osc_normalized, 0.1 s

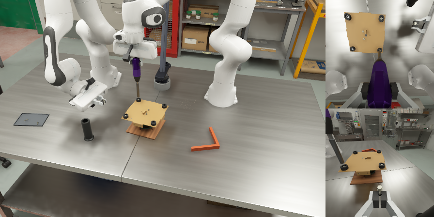R 408 -197 893, 21 96 -20, 98 -21 0, 3. L 307 -50 1073, 0 0 -100, -8 -100 0, 34. Camera 1357 330 1653, -77 -19 -61, -24 97 1

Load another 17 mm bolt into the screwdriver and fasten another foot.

[0.000, 0.000, 0.000, 0.000, 0.000, 0.000, 1.00, 0.000, 0.003, 0.043, 0.000, 0.000, 0.000, 1.00]
